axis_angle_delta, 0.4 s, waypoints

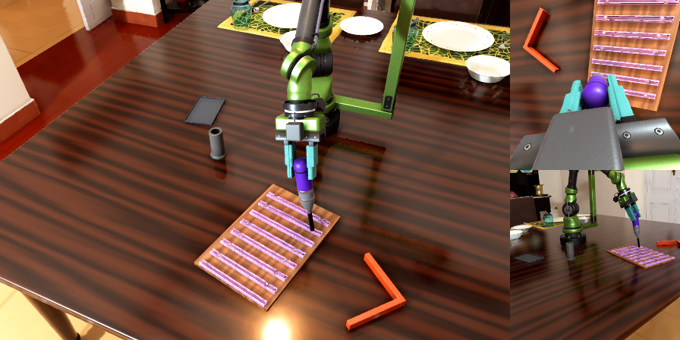R 415 109 187, 38 20 -90, 6 -98 -19, 35. Camera 1064 321 819, -66 -33 -68, -41 91 -4

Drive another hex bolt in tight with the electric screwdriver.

position: -0.2 -0.3 -0.1; rotation: 0.99 -0.06 -0.08 1.7; gripper: 0.0
